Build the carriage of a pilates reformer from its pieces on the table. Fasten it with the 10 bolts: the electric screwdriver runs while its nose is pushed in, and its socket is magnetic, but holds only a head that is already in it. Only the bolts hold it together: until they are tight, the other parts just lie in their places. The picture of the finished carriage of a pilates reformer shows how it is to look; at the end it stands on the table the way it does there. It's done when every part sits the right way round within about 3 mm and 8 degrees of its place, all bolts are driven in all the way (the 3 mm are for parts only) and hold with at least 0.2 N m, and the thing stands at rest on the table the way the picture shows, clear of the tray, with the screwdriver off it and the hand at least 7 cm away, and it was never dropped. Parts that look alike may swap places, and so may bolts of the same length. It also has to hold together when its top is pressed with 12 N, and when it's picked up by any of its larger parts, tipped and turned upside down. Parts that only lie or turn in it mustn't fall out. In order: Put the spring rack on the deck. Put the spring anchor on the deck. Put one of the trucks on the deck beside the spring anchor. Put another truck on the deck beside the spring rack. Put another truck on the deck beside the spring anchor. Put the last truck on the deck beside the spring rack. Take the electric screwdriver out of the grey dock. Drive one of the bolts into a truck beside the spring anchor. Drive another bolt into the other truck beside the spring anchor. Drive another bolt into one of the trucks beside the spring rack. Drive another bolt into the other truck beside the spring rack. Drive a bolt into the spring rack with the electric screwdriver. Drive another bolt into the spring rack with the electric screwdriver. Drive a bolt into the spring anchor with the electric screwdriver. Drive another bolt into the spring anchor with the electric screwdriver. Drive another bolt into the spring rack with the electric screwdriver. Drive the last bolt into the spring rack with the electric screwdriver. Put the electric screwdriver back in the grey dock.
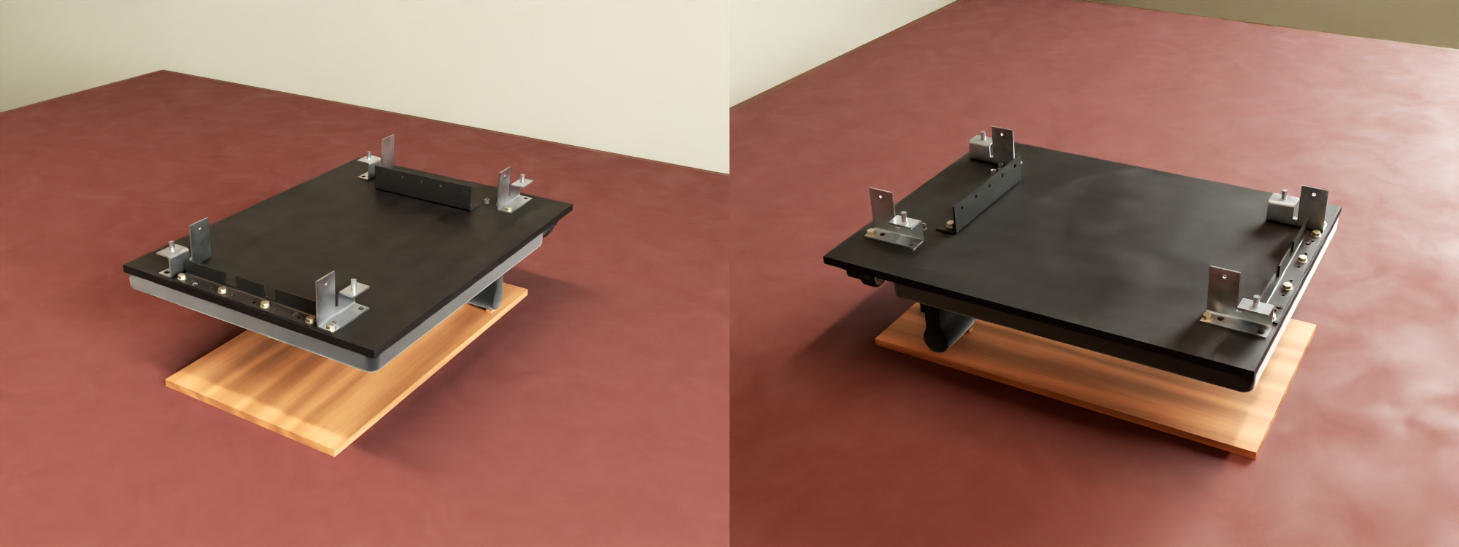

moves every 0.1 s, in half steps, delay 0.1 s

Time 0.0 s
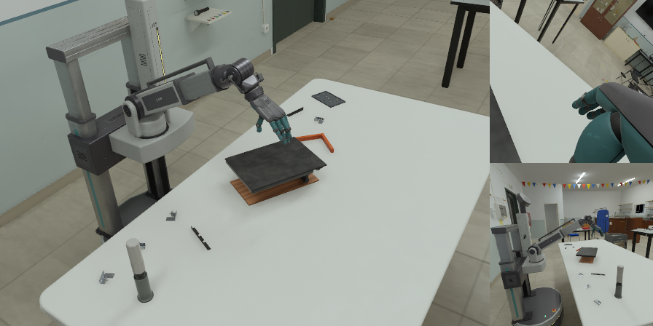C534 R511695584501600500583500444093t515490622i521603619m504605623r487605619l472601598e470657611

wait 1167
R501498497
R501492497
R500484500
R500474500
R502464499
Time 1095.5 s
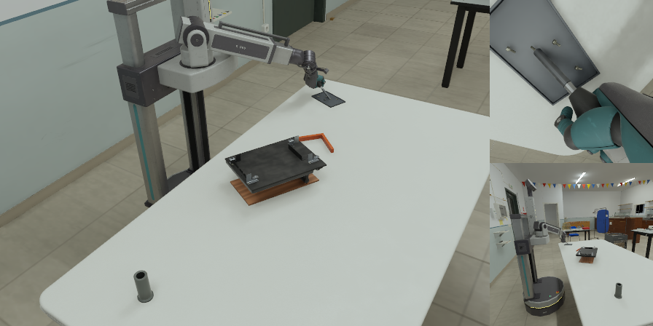C534 R582755808562532571460591494000t536565602i519531574m506529574r492526568l479527568e536704771

R531498501503530501500t498507496
R531498498503530501500
R532500495503530501500
R521500492503520501500
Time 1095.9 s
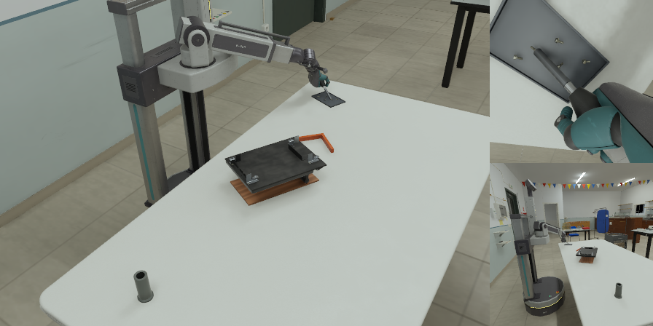C534 R589755808577532556460592503000t537565602i519531574m506529574r491526568l479527568e537704775

R507498492501504502500m500500497
R502498487504496502500
R506500483504494502500l504501484
R511500480
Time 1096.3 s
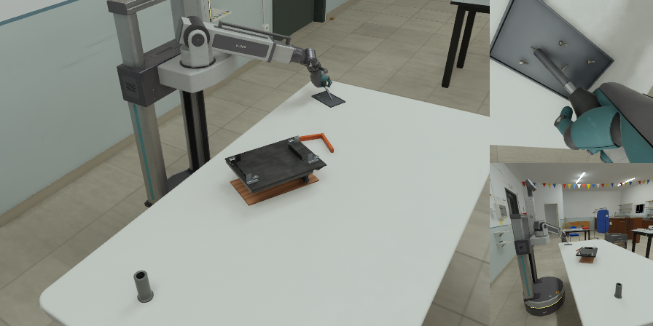C534 R591755806579532553460591505000t537565602i519531574m506529574r491526568l479527568e538704776

R515500478
R513500479
R512498481
R512498481l503501484
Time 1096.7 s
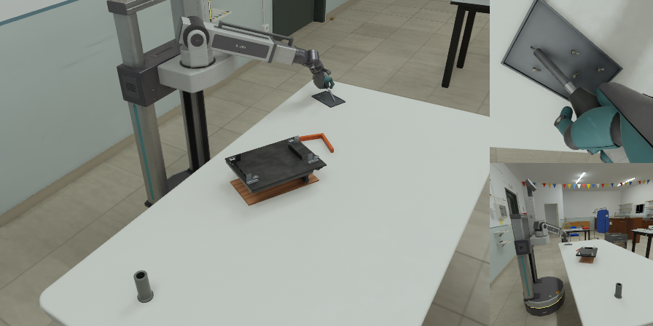C534 R593755802578532554459591504000t537565602i519531573m506529574r491526568l479527568e541704772

R513500483r501502487
R509500488
hold
hold
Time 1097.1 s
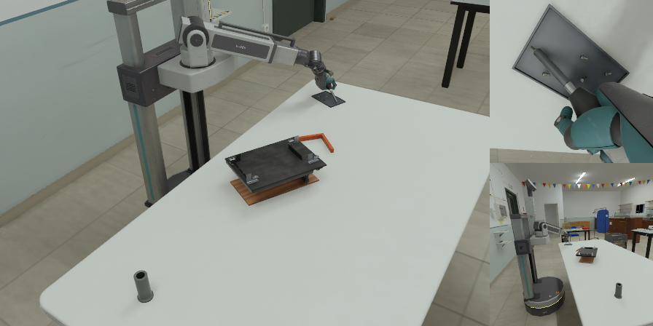C534 R595755799578532554460591504000t537565602i519531573m506529574r492526568l479527568e543704770

Rt497507495
hold
hold
Rl503500484
hold
hold
Rt498506497
hold
hold
Rm500501498
hold
hold
Ri500499492r500501488
Rl504501484
Rm500500497
hold
hold
hold
Rm500499497
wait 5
Ri501499492
hold
hold
Rl503501484
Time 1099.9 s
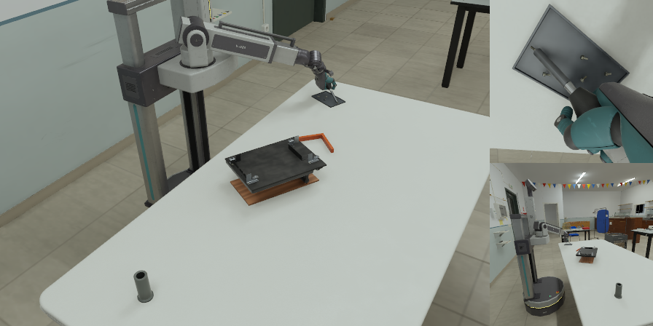C534 R595755799578532554460591504000t536565602i519531573m505529574r492526568l479527568e543704770

Rt497506497
Rm500500498
hold
hold
hold
hold
hold
Rr501501488
hold
hold
hold
hold
Rt498507496
Rm501500497
hold
hold
hold
hold
hold
hold
Rm500499497
Rt497507495
hold
hold
hold
Rm499500498
hold
Rr500501488
Rt497506497
hold
Ri500500492
Rm501500497
hold
hold
hold
Rt498506497
Ri501499492
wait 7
Rt498506496
hold
R501498497r501501488
R503498494
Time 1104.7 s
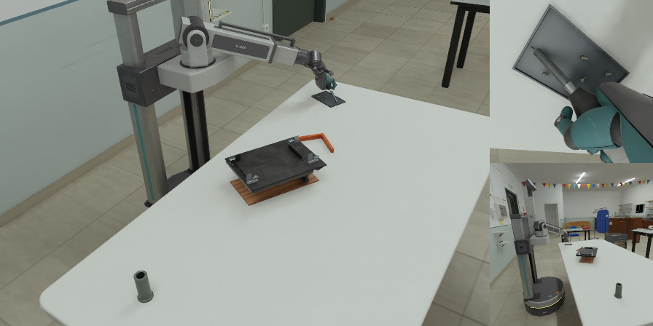C534 R595755799578532554460591504000t537565602i519532573m506529574r492526568l479527568e543704770

R504500491500500500500i500498492
R501510497490500494500
R498520504481500488500m500500497
R496524505477500483500
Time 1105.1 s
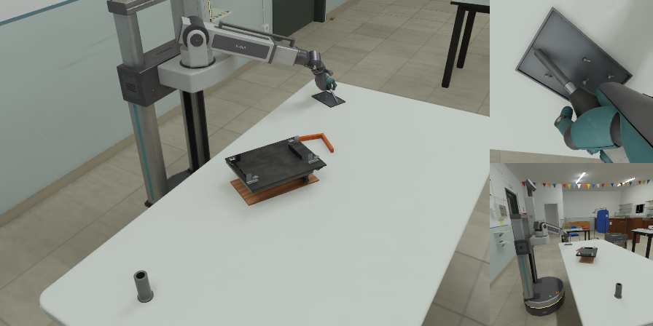C534 R596756799579532552463593499000t537565602i519531573m506529574r492526568l479527568e542705771

R497522502477498488500
R496518500480492502500
R496510498487490514500
R501500495500498504500
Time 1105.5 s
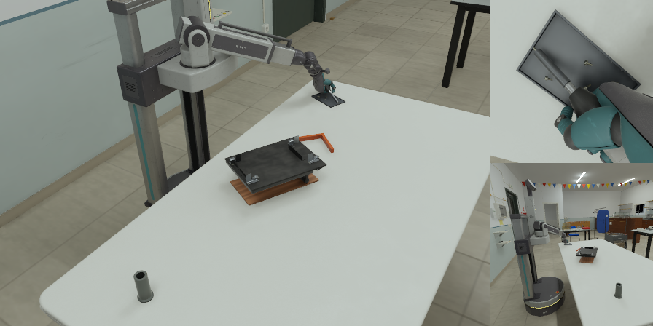C534 R594761800579537549467593482000t537565602i519531573m506529574r492526568l479527568e539708777

R508492493511508487500i501499492
R509488492516512479500
R508490493515512482500
R503498494503500498500
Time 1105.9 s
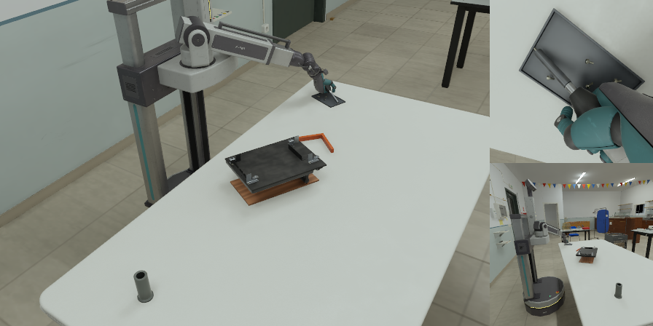C534 R596759800585527545475596490000t537565602i519531573m506529574r492526568l479527568e537709777

R497502495494490513500
R496500498495490512500r500501488
R495496503
R493488511
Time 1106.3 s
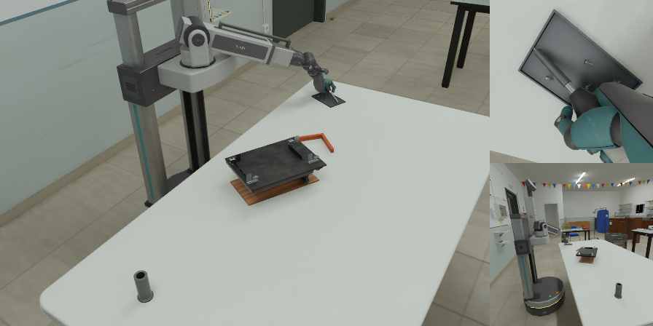C534 R595760800583531547472595487000t537565602i519531574m506529574r492526568l479527568e538709777

R489480518
R487478517
R489482513
R495488507t497506497
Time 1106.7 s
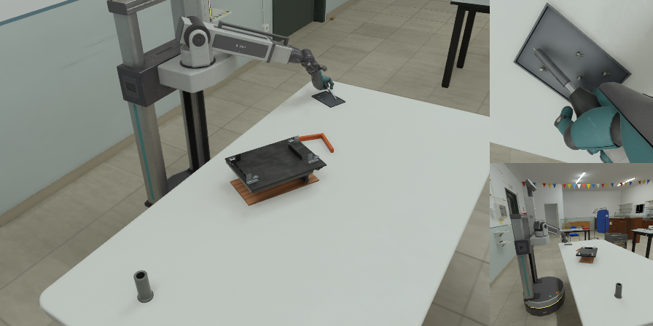C534 R593757804582531548472595487000t537565602i519531574m506529574r492526568l479527568e536706779

hold
hold
Rm499501498
hold
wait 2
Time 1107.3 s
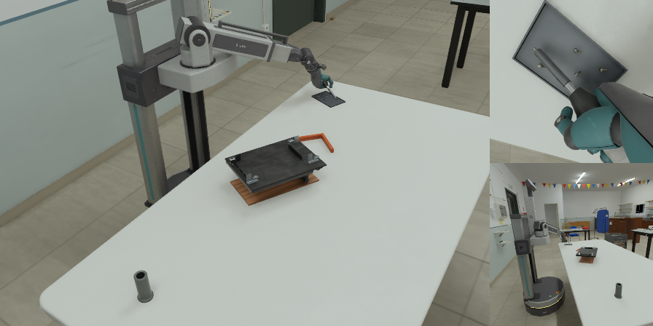C534 R592756804582531548472595487000t536565602i519531574m505529574r492526568l479527568e535705780

Rm500500497
Rm501500497
R501498497499500503500
hold
Rm500499497
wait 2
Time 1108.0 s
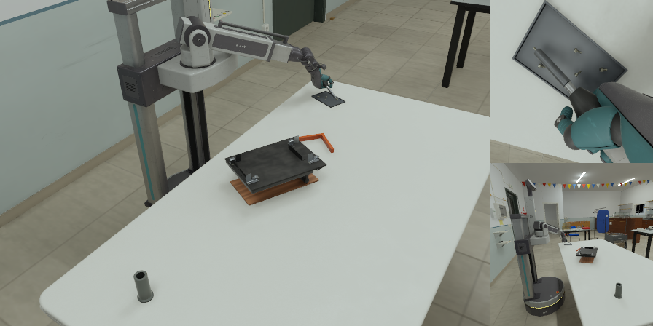C534 R592756804582532548471595487000t536565602i519531574m505529574r492526568l479527568e535705780

Rt498506496
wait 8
Rr501501488
hold
hold
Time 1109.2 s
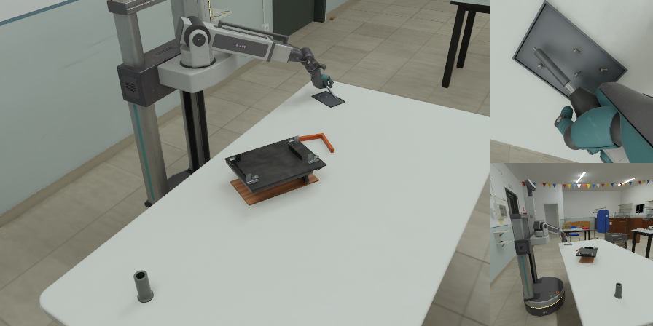C534 R592756804582532548471595487000t537565602i519531574m505529574r492526568l479527568e535705780

Rm501500497
hold
hold
Ri500499492
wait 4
Rm500500497
hold
Rr500501488
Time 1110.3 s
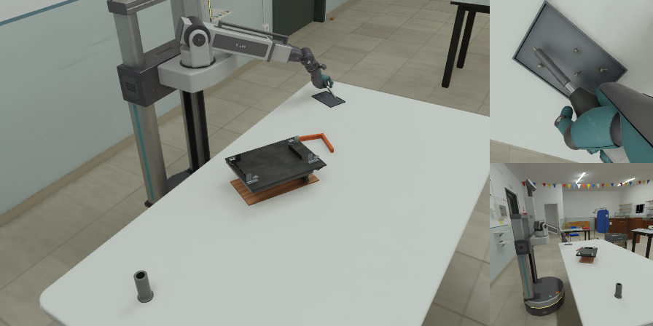C534 R592756804582532548471595487000t537565602i519531573m506529574r492526568l479527568e535705780

hold
hold
hold
Rt497505497m500500498
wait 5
Rm499499497
hold
Ri501499493
Rm500500497
hold
hold
Rt498506497
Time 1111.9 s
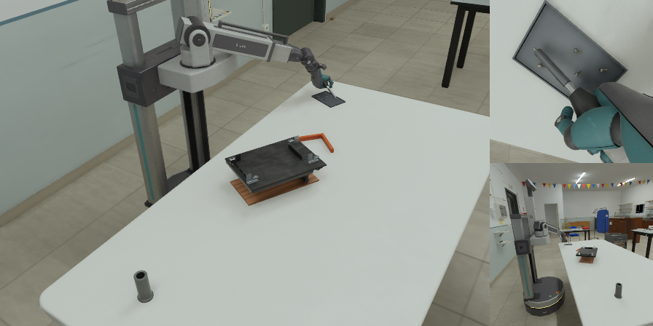C534 R592756804582532548471595487000t536565601i519532574m505529574r492526568l479527568e535705780

Rm501500497
hold
hold
hold
Ri501499492
R499498498
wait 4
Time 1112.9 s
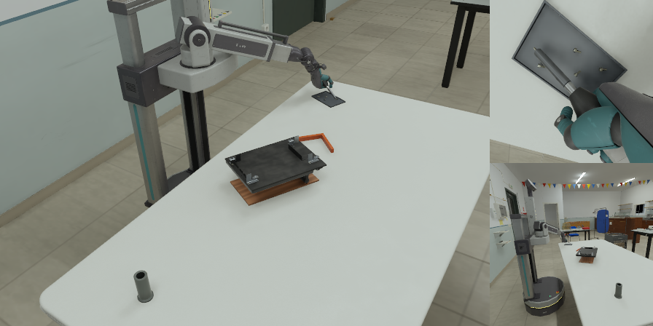C534 R592756805582532548471595487000t537565602i519532574m506529574r492526568l479527568e535705780

hold
hold
hold
Rm500500497
hold
hold
Ri500499492
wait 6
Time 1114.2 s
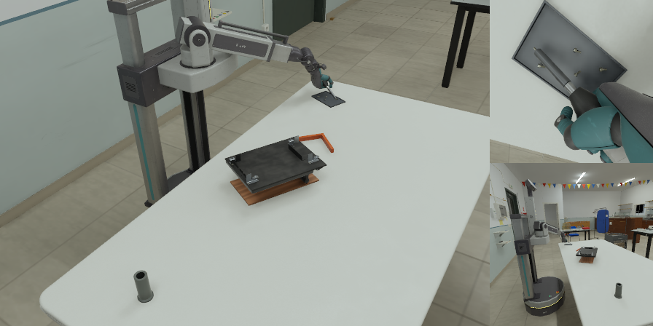C534 R592756805582532548471595487000t537565602i519532574m506529574r492526568l479527568e535705780

hold
hold
hold
Ri501498492
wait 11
Ri500499492
hold
hold
hold
hold
hold
hold
hold
hold
hold
hold
Rr501502488
hold
hold
hold
hold
hold
hold
Ri501498492
Rm499500497
Rt497507496
hold
Rm500500497l503501485
Rr500501488
